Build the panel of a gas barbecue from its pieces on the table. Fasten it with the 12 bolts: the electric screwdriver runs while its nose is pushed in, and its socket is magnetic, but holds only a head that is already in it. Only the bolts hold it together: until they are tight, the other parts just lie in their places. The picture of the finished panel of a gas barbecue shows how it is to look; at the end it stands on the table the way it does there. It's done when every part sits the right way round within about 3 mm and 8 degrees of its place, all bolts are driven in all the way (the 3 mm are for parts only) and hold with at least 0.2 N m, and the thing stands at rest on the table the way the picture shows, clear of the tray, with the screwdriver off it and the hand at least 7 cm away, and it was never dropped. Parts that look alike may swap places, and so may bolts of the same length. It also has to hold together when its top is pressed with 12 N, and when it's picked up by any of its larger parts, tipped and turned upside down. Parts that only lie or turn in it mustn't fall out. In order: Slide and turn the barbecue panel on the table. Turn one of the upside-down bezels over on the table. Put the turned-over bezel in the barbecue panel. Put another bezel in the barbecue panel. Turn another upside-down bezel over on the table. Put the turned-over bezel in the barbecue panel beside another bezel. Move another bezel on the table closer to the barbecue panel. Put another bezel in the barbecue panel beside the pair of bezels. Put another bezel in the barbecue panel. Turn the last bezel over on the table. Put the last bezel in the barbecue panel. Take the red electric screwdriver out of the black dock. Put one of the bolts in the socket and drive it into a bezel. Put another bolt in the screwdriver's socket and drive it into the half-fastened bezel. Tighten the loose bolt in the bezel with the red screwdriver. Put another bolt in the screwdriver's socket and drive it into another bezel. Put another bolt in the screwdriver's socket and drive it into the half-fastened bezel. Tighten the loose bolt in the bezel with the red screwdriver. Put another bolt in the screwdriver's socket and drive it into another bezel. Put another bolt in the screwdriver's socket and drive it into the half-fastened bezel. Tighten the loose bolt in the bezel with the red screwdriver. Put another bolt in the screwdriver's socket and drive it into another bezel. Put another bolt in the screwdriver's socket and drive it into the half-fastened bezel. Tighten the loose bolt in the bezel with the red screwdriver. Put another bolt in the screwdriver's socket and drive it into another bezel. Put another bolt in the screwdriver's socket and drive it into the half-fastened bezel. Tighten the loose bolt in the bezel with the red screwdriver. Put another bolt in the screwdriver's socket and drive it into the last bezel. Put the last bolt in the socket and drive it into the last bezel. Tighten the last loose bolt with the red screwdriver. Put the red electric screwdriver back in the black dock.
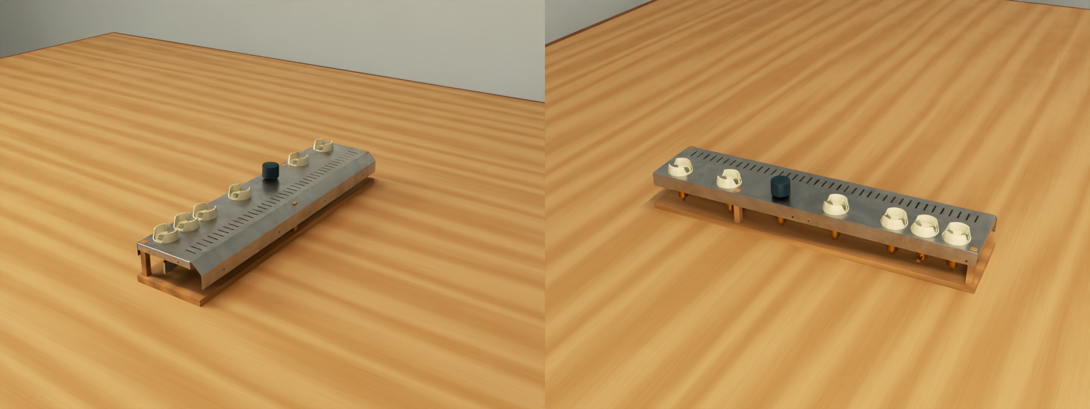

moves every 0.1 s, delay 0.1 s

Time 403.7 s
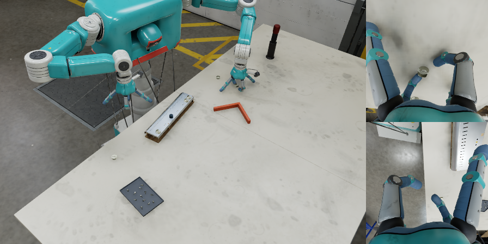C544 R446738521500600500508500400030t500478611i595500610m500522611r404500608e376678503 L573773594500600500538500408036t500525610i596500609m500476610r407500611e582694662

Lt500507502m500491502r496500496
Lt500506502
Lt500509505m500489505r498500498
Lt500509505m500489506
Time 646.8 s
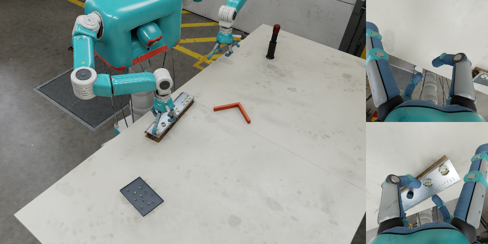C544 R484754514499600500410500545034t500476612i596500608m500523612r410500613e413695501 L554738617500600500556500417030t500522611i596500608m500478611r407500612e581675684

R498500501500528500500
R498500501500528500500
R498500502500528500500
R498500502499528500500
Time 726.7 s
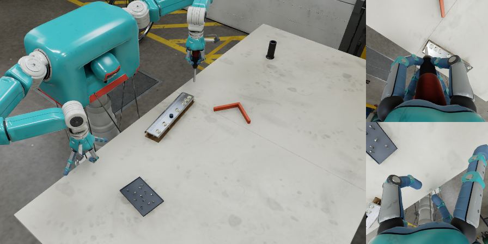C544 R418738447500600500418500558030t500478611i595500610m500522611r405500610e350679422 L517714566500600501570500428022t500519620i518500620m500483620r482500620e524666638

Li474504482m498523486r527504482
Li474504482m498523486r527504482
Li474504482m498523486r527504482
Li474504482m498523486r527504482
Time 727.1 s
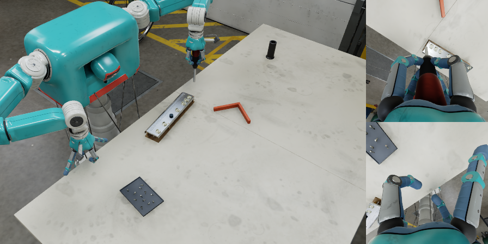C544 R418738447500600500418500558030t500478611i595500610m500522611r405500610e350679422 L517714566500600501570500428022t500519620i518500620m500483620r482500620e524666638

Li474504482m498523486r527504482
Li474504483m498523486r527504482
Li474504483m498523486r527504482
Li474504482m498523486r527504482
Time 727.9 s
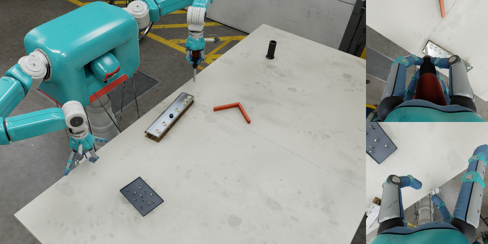C544 R418738447500600500418500558030t500478611i595500610m500522611r405500610e350679422 L517714566500600501570500428022t500519620i518500620m500483620r482500620e524666638

Li474504483m498523486r527504482
Li474504483m498523486r527504482
Li474504483m498523486r527504482
Li474504483m498523486r527504482
Li474504483m498523486r527504482
Li474504483m498523486r527504482
Li474504483m498523486r527504482
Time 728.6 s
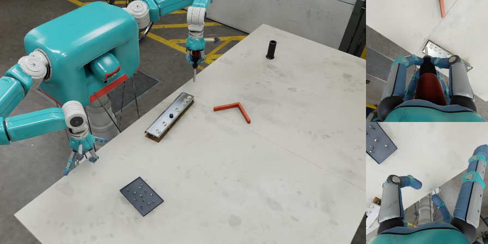C544 R418738447500600500418500558030t500478611i595500610m500522611r405500610e350679422 L517714566500600501570500428022t500519620i518500620m500483620r482500620e524666638

Li474504483m498523486r527504482
Li474504483m498523486r527504482
Li474504483m498523486r527504482
Li474504483m498523486r527504482
Li474504483m498523486r527504482
Li474504483m498523486r527504482
Li474504483m498523486r527504482
Li474504483m498523486r527504482
Li474504483m498523486r527504482
Li474504483m498523486r527504482
Li474504483m498523486r527504482
Li474504483m498523486r527504482
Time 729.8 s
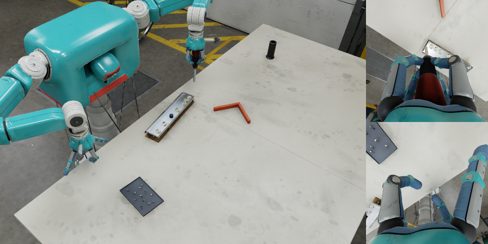C544 R418738447500600500418500558030t500478611i595500610m500522611r405500610e350679422 L517714566500600501570500428022t500519620i518500620m500483620r482500620e524666638

Li474504483m498523486r527504482
Li474504483m498523486r527504482
Li474504483m498523486r527504482
Li474504483m498523486r527504482
Li474504483m498523486r527504482
Li474504483m498523486r527504482
Li474504483m498523486r527504482
Li474504483m498523486r527504482
Li474504482m498523486r527504482
Li474504482m498523486r527504482
Li474504483m498523486r527504482
Li474504483m498523486r527504482
Li474504482m498523486r527504482
Li474504482m498523486r527504482
Li474504482m498523486r527504482
Li474504483m498523486r527504482
Li474504483m498523486r527504482
Lt500481489i474504482m498523486r527504482
Li474504482m498523486r527504482
Li474504482m498523486r527504482
Li474504482m498523485r527504481
Li474504482m498523485r527504481
Li474504482m498522485r527504481
Li474504483m498522486r527504482
Li474504482m498522486r527504482
Li474504482m498522486r527504482
Li474504482m498522486r527504482
Li474504482m498522486r527504482
Li474504482m498522486r527504482
Li474504482m498522486r527504482
Li474504482m498522486r527504482
Li474504482m498522486r527504482
Li474504482m498522486r527504481
Li474504482m498522486r527504481
Li474504482m498522486r527504482
Li474504482m498522486r527504482
Li474504482m498522486r527504481
Li474504482m498522486r527504481
Li474504482m498522486r527504481
Li474504482m498522486r527504482
Li474504482m498522486r527504482
Li474504482m498522486r527504481
Li474504482m498522486r527504481
Li474504482m498522486r527504481
Li474504482m498522486r527504482
Li474504482m498522486r527504482
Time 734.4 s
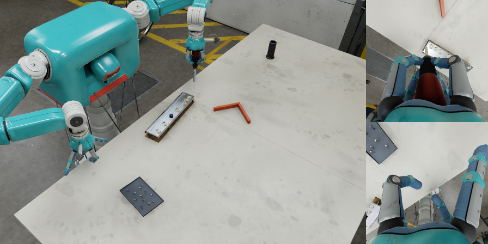C544 R418738447500600500418500558030t500478611i595500610m500522611r405500610e350679422 L517714566500600501570500428022t500519620i518500620m500483619r482500620e524666638

Li474504482m498522486r527504481
Li474504482m498522486r527504481
Li474504482m498522486r527504482
Li474504482m498522486r527504482
Li474504482m498522486r527504482
Li474504482m498522486r527504481
Li474504482m498522486r527504481
Li474504482m498522486r527505482
Li474504482m498522486r527505482
Li474504482m498522486r527505482
Li474505482m498522486r527505481
Li474505482m498522486r527505481
Li474505482m499522487r527505482
Li474505482m499522487r527505482
Li474505482m499522487r527505482
Rt500501500i501500499m500499500 Li474505482m499522486r527505481
R502500499500497500500t500502499m500496498r499500499 Li474505482m499522486r527505481
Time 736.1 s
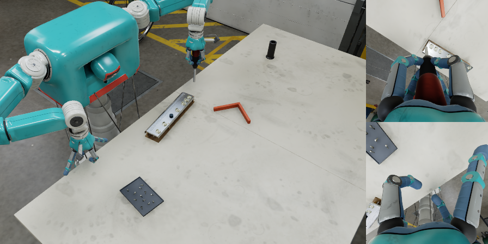C544 R418738447500600500418500558030t500478611i595500610m500522611r405500610e350679422 L517714566500600501570500428022t500519620i518500620m500483620r482500620e524666638

R506502498500493500500t500504498i499500501m500493496r501500501 Li474505482m499522486r527505482
R513505496499487501500t500506497i497500503m500490495r504500503 Li474505482m499522486r527505482
R520509493499479501500t500507497i494500505m500490495r506500505 Li474505482m499522486r527505482
R527514490500472501500i493500505m500492497r506500504 Li474505482m499522486r527505482
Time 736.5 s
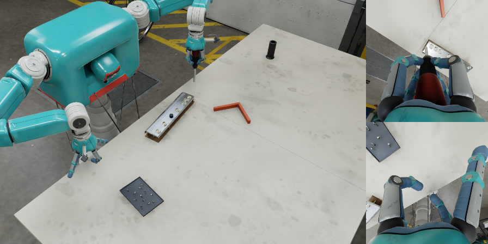C544 R421740446499600500413499549020t500482609i593500611m500516608r407500612e353682422 L517714566500600501570500428022t500519620i518500620m500483620r482500620e524666638

R532517488499468501500t500504499i494500504r505500504 Li474505482m499522486r527505482
R534520488499466502500t500504499i495500503m500496499r506500504 Li474505482m499522486r527505482
R535521489499464502500t500504500i494500504m500496500r506500504 Li474505482m499522486r527505482
R534523489500464502500t500504500i494500503m500496500r504500502 Li474505482m499522486r527505482
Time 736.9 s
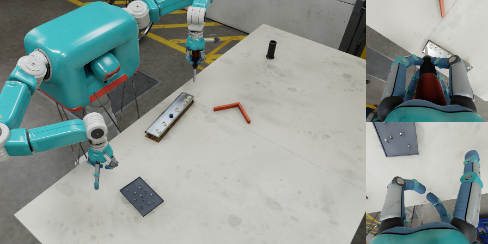C544 R434748441497600498400497504006t500488607i586500617m500508605r414500616e367689421 L517714566500600501570500428022t500519620i518500620m500483620r482500620e524666638

R533525488500465502500t500503500i494500503m500496500r503500502 Li474505482m499522486r527505482
R530524489500468501500t500504499m500496499r503500501 Li474505481m499522486r527505481
R526520492500473501500t500504499i496500502m500495498r503500501 Li474505481m499522486r527505481
R518514494500480501500t500505499i496500502m500495498r501500501 Li474505482m499522486r527505481
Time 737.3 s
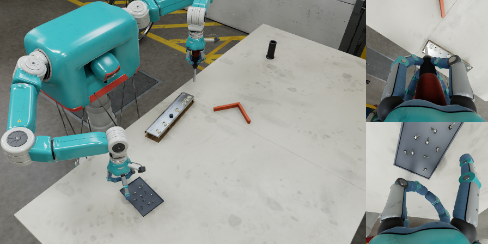C544 R449759436495600497411494454000t500493607i579500620m500504605r419500619e381696423 L517714566500600501570500428022t500519620i518500620m500483620r482500620e524666638

R511509496500487500500m500494497r503500501 Li474505482m499522486r527505481
Rm500494497r502500501 Li474505482m499522486r527505481
R501500500t500497503i516500490m500505504r487500491 Li474505482m499522486r527505481
Rt500497503i516500490 Li474505482m499522486r527505481
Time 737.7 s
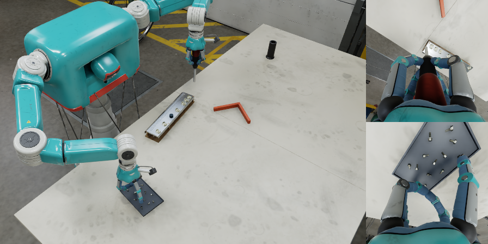C544 R455764434494600496423493436000t500494608i575500622m500504607r422500621e387699425 L517714566500600501570500428022t500519620i518500620m500483620r482500620e524666638

R499498501500499500500i513500492 Li474505482m499522486r527505481
Ri509500493r492500493 Li474505482m499522486r527505481
Ri507500495 Li474505482m499522486r527505481
Li474505482m499522486r527505481
